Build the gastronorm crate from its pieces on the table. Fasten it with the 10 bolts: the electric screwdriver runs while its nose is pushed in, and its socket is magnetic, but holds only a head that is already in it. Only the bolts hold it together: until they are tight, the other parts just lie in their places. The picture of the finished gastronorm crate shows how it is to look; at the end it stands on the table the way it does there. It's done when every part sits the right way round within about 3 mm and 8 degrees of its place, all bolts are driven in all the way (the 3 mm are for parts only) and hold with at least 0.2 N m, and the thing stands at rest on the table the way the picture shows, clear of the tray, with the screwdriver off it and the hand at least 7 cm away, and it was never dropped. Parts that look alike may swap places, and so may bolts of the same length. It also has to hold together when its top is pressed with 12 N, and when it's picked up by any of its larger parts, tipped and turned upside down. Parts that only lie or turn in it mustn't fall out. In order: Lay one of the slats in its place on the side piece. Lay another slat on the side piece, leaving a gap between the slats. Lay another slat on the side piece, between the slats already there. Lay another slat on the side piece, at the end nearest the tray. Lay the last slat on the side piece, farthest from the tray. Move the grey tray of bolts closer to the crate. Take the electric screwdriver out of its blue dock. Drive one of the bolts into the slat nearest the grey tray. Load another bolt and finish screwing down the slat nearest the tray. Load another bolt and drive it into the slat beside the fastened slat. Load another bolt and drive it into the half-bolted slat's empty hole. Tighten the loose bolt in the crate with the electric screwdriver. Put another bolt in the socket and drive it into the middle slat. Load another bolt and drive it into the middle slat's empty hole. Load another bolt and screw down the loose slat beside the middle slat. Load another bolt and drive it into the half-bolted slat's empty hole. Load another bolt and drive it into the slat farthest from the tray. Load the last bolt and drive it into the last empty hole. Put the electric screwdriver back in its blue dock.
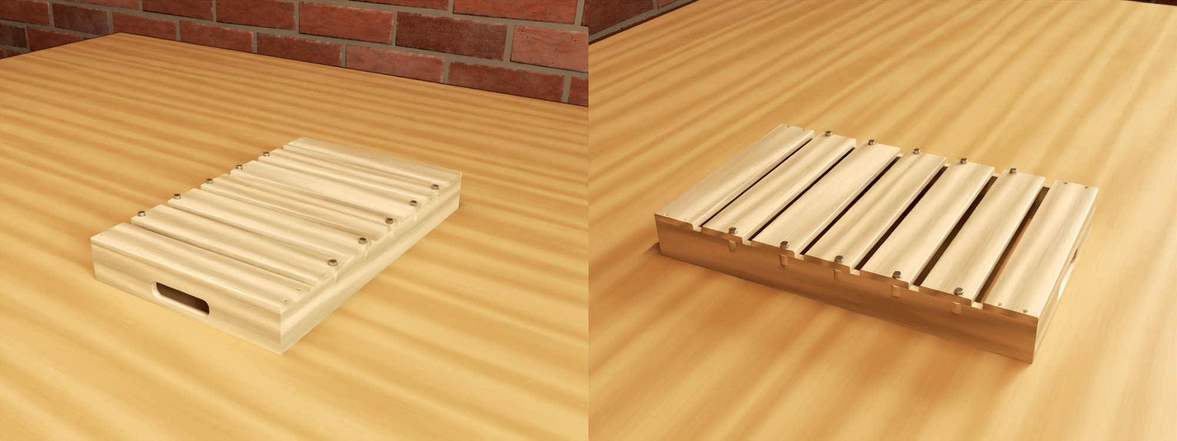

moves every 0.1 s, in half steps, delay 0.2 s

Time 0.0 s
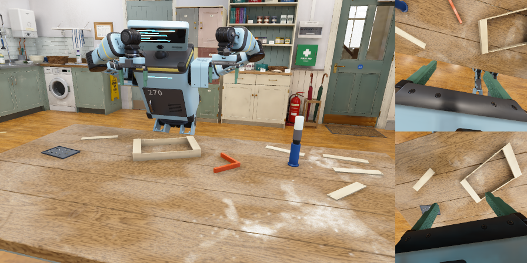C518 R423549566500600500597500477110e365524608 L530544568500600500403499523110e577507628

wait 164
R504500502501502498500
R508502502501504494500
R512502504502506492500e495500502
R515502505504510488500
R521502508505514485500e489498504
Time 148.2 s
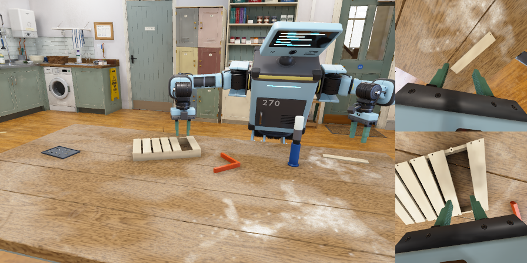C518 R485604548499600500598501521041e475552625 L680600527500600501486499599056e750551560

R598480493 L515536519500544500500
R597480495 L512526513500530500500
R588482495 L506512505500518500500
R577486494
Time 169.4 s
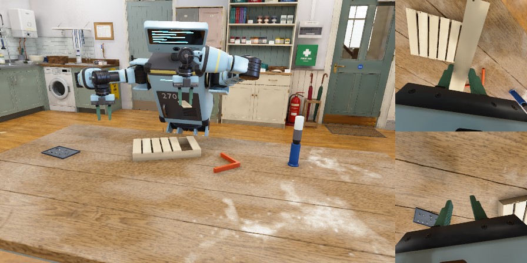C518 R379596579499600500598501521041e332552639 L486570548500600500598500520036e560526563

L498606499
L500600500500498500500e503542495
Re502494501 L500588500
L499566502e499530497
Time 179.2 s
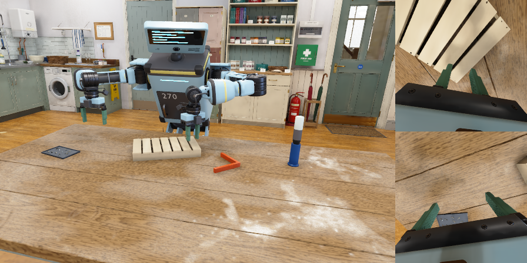C518 R369598568500600501593500463110e334553636 L496608546500600501574499567041e570545565

R458506454498568499500e512496477 L544478502498434499500e537486523
R458508454499568502500 L544478502499434497500
R456508453499568502500 L544478502501434498500
R457510456500568500500 L545478500500434500500
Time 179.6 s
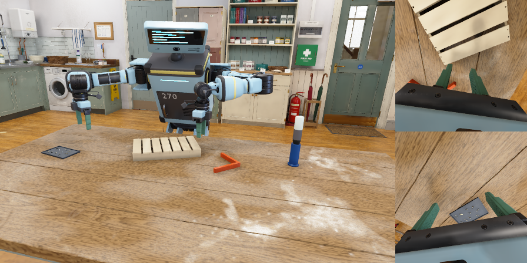C518 R359600558501600501562500422110e336553631 L506603546500600501533499594041e579543570

R457508456500568500500 L544478502500436500500
R457508456499568502500 L539482502500442500500e529490526
R459506457499568502500 L533484501500450500500
R463506459499562502500 L525488499500464500500
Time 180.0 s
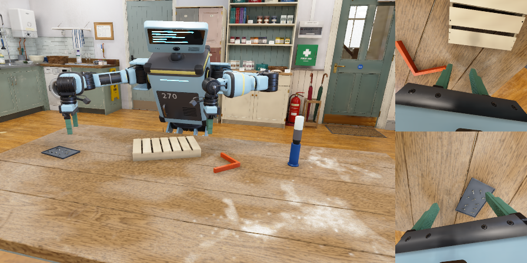C518 R350602548501600501515501401110e341554624 L515599546500600501484499599041e587542576

R467508463499552502500 L516494499500476500500
R474504471499540502500 L507494499498488499500
R482502482498526499500
R491500491497512501500
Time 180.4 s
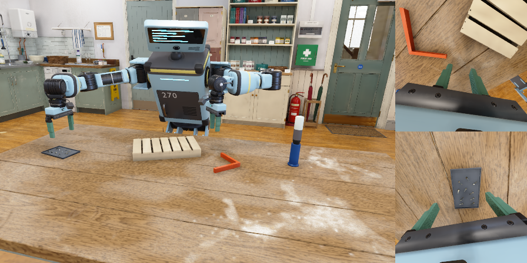C518 R342603539500600501469501405110e347553616 L521596546499600501456499590041e591541580

hold
hold
hold
hold
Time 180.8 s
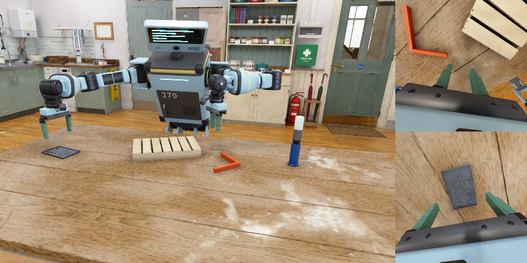C518 R339603537500600500457500410110e349553613 L521596546500600500455500589041e591541580

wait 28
R500510500
R498526499
R498546499
R499562502
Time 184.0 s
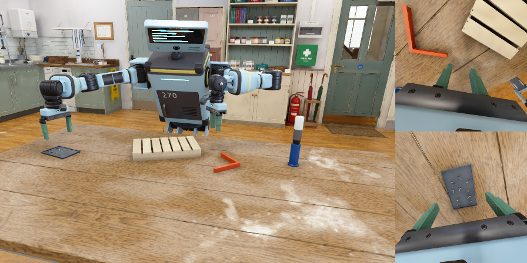C518 R339605537500600500457500410110e349553614 L521596546500600500455500589041e591541580

R499566502
R499558502500502500500
R499544502
R500532500500500500500
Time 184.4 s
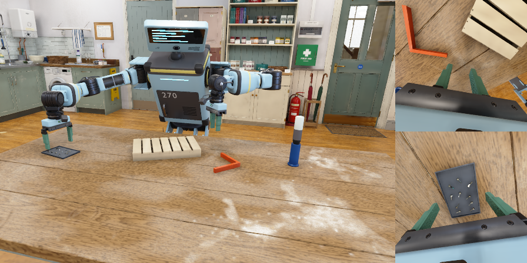C518 R339618537500600500457500410110e350559614 L521596546500600500455500589041e591541580

R500524500
R500520500
R500516500
hold
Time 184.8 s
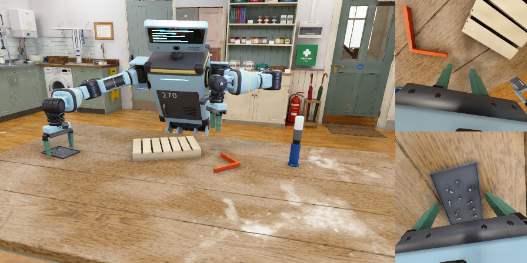C518 R339624537500600500457500410110e351563613 L521596546500600500455500589041e591541580

hold
hold
hold
hold
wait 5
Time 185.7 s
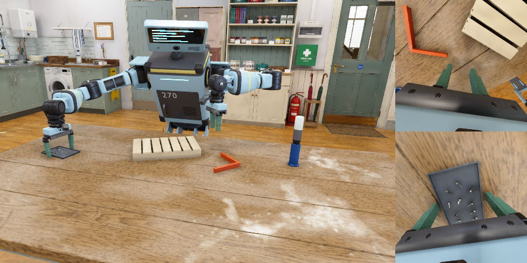C518 R339626537500600500457500410110e351563613 L521596546500600500455500589041e591541580

R500500500500500500460
R500500500500500500460
R500500500500500500460
R500500500500500500460
R500500500500500500490
R500500500500500500490
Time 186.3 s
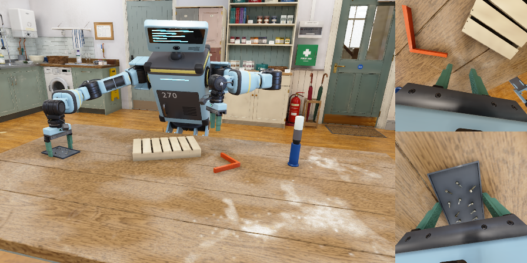C518 R339626537500600500457500410096e351563613 L521596546500600500455500589041e591541580

R500500500500500500490
hold
hold
hold
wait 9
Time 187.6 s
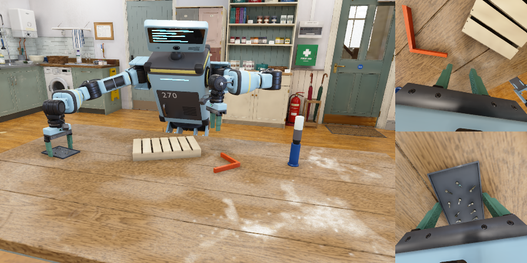C518 R339626537500600500457500410096e351563613 L521596546500600500455500589041e591541580

hold
hold
hold
hold
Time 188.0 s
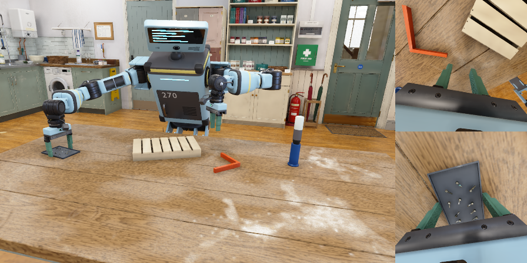C518 R339626537500600500457500410096e351563613 L521596546500600500455500589041e591541580

hold
hold
hold
hold
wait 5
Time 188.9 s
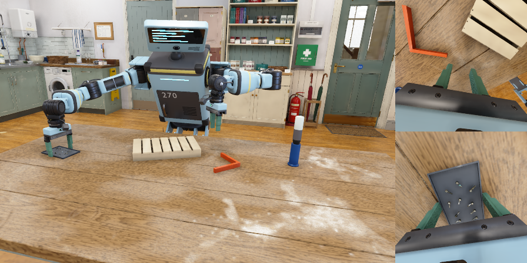C518 R339626537500600500457500410096e351563613 L521596546500600500455500589041e591541580

hold
hold
hold
hold
hold
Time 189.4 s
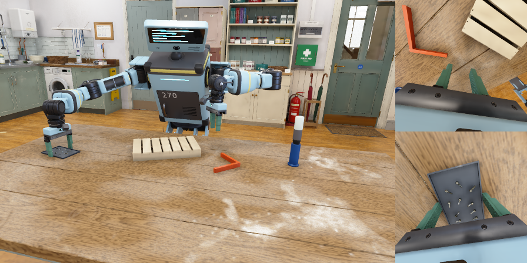C518 R339626538500600500457501410096e351563613 L521596546500600500455500589041e591541580

hold
hold
hold
hold
hold
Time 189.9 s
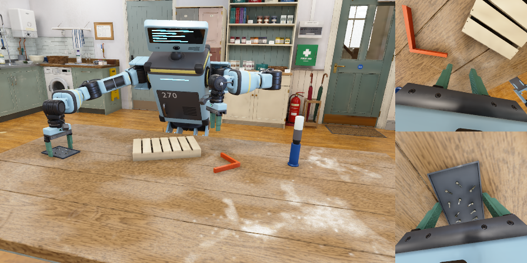C518 R339626538500600500457500410096e352563613 L521596546500600500455500589041e591541580

R500494500 L505498498500498500539
R500478500 L522492493502494501500
R504456502500498500500 L543484486500488500500
R514434507498488499500e479472514 L566474480500482500500
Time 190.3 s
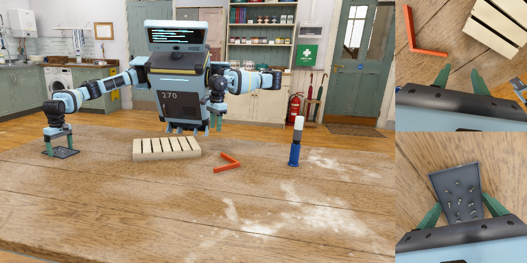C518 R339626538500600501457501410096e351563613 L522595546500600500454500589055e591541580

R524438519500476500500 L582468476500476500500
R528458523500458500500 L589466471500474500500
R534480526500442500500 L591466467500474500500
R537490528500438500500e477496528 L592464468500474500500
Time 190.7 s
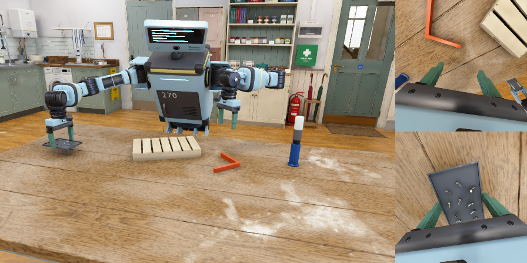C518 R342615540500600501469501405096e348559616 L537589541499600500441499581080e597540587

R542494532500438500500 L594464469501472498500e518494527
R543494535500438500500 L594464469501472498500
R543494535501436498500 L592464468498474499500
R543500535503436499500 L594466469500474500500
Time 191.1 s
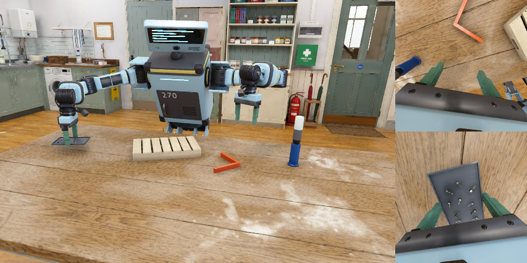C518 R351614547500600500516500401096e343559622 L557581533499600501426499567080e603540594

R542498532500438500500 L594462469500472500500
R543498535500438500500 L594464469499472497500
R544498538500438500500 L594464469499474497500
R543496535500438500500 L595464467501474498500e489482486
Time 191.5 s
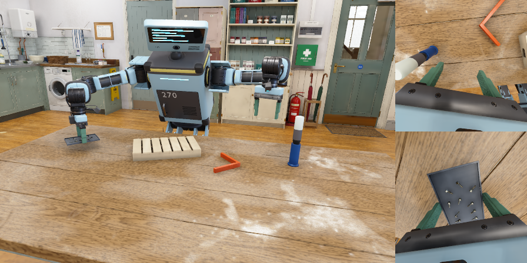C518 R360615554500600501561501420096e340559628 L577574526499600501414499551080e604539597

R540496532500440500500 L592464468498474499500
R537496528501446498500 L582468472498476499500
R532500525503456499500 L568474476499478497500
R522494518500468500500 L550478481499484497500
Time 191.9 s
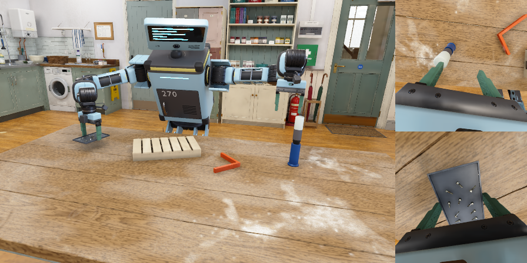C518 R369616561500600500590501457096e338559632 L598566520499600500406499533080e602536594

R516496513500478500500 L533486488499490497500
R508496506500490500500 L516494495
hold
L500500500500500500500
